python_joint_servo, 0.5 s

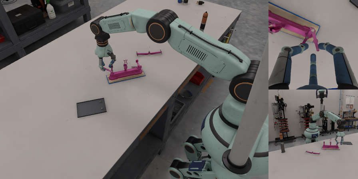R joints -3 60 45 0 67 -45, 664 39 87, 0 0 -100, 67 74 0, 32, tips 0 -24 147, 21 12 147, -20 12 146. Torso joints 253. Base. Camera -14 649 836, 42 -54 -73, -79 -61 -1
arm.servo_j([-0.056, 1.039, 0.778, -0.007, 1.163, -0.779])
arm.gripper.move(0.032)
arm.move_thumb(0.000, -0.024, 0.147)
arm.move_index(0.021, 0.012, 0.147)
arm.move_middle(-0.020, 0.012, 0.146)
torso.move(0.253)
base.move(0.000, 0.000, 0.000)

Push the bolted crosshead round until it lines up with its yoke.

arm.servo_j([-0.055, 1.040, 0.777, -0.008, 1.163, -0.781])
arm.gripper.move(0.029)
arm.move_index(0.017, 0.008, 0.145)
arm.move_middle(-0.021, 0.012, 0.146)
